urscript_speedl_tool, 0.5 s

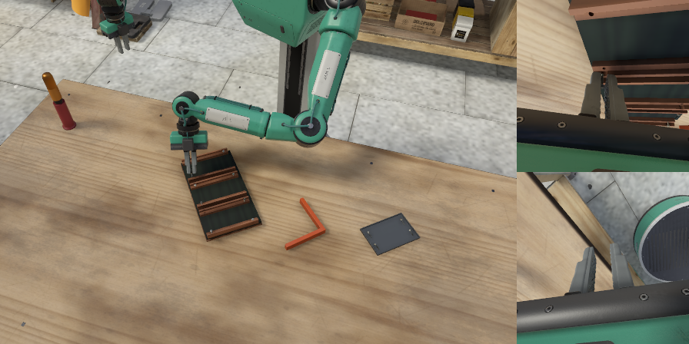R -495 962 1390, 0 100 0, 68 0 74, 18. L -207 1064 890, 2 89 -46, 100 0 4, 6. Base. Camera 1122, 0 77 64, 100 0 0

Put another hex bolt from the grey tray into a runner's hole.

speedl(in_tool([0.000, 0.000, 0.000, 0.00, 0.00, 0.00]), a=5) # right
rq_move(213) # right
speedl(in_tool([0.005, 0.003, 0.014, -0.02, 0.00, 0.01]), a=5) # left
rq_move(244) # left
set_base([0.000, 0.000, 0.000])
